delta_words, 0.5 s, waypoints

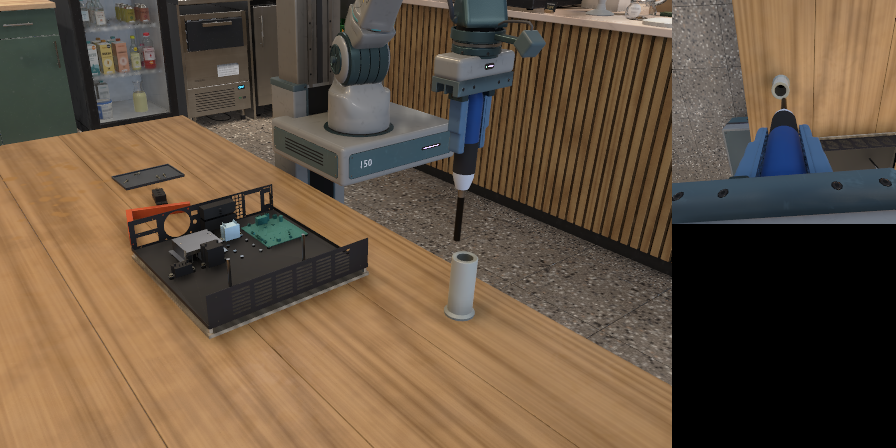R 184 262 814, 0 100 0, -79 0 -62, 32. Base. Camera 1304, 0 43 90, 100 0 0

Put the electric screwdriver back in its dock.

R right 12 down 6 near 6 tipaway 0 close 10 B500500500
